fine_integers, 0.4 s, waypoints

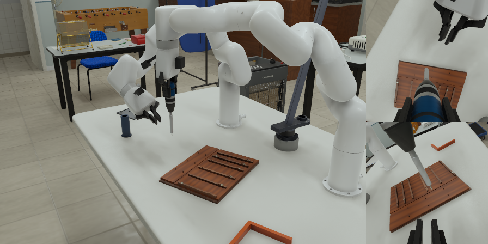R 504 -220 168, -28 83 -48, 92 10 -37, 10. L 487 -106 313, -1 -1 -100, -81 -58 1, 37. Camera 1018 978 688, -44 -81 -39, -88 48 -3
50358,-21968,16837,-15699,-14022,-4962,998,48743,-10570,31295,27858,-14282,-58,3721

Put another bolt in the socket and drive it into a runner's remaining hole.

49328,-27652,18636,-19557,-10102,-2044,1000,46880,-9501,30633,30740,-5913,-13,2750
